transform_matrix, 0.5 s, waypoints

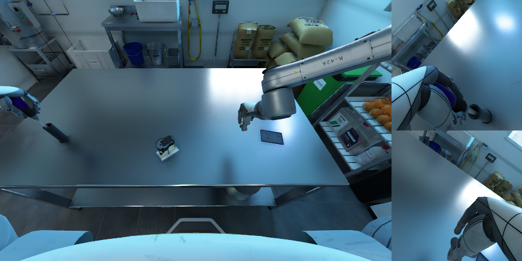R 535 -195 169, -3 7 -100, 100 4 -3, 0, tips 18 38 122, 19 63 124, 6 47 80, -11 43 72. L 569 714 206, -11 8 -99, -93 34 13, 21, tips 16 -34 132, 27 -72 134, 7 -70 133, -12 -46 60. Base. Head 0 52. Camera 131 2 651, 61 0 -79, 0 -100 0
right matrix: -0.036 0.999 -0.033 0.535 0.997 0.038 0.069 -0.195 0.070 -0.030 -0.997 0.169; gripper: 0.000; thumb: 0.018 0.038 0.122; index: 0.019 0.063 0.124; middle: 0.006 0.047 0.080; ring: -0.011 0.043 0.072
left matrix: -0.346 -0.931 -0.113 0.569 -0.938 0.339 0.077 0.714 -0.034 0.133 -0.991 0.206; gripper: 0.021; thumb: 0.016 -0.034 0.132; index: 0.027 -0.072 0.134; middle: 0.007 -0.070 0.133; ring: -0.012 -0.046 0.060
base: 0.000 0.000 0.000
head: 0.000 0.908

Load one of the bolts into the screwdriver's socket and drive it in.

right matrix: 0.483 0.876 -0.011 0.588 0.875 -0.482 0.041 -0.256 0.031 -0.030 -0.999 0.141; gripper: 0.001; index: 0.019 0.064 0.124
left matrix: -0.392 -0.912 -0.122 0.564 -0.920 0.386 0.075 0.679 -0.021 0.141 -0.990 0.274; gripper: 0.006; thumb: 0.009 -0.061 0.121; index: 0.024 -0.055 0.128; middle: 0.006 -0.057 0.128
